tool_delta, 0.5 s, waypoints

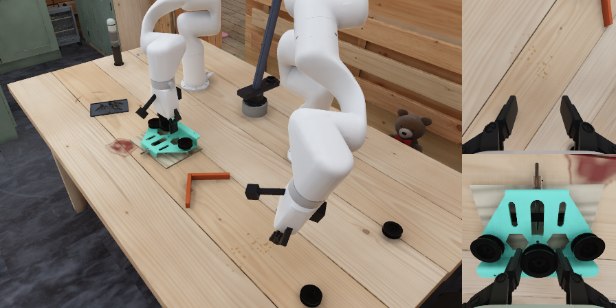R -215 731 1101, 0 100 0, -69 0 72, 49. L 113 659 585, -23 93 28, 27 -21 94, 66. Camera 810, 0 62 79, 100 0 0

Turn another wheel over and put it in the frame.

R500500500500500500481 L412428508528469479500
